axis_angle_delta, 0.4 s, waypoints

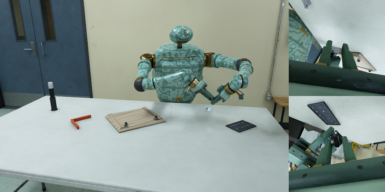R 528 126 149, 21 74 -64, -88 -15 -46, 24. L 540 141 131, -54 -46 -71, 81 -50 -29, 23. Base. Camera 1797 -310 578, -95 2 -30, 3 100 -2

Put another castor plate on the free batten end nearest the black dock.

right position: 0.0 0.0 0.0; gripper: 0.0
left position: 0.0 0.0 0.0; gripper: 0.0
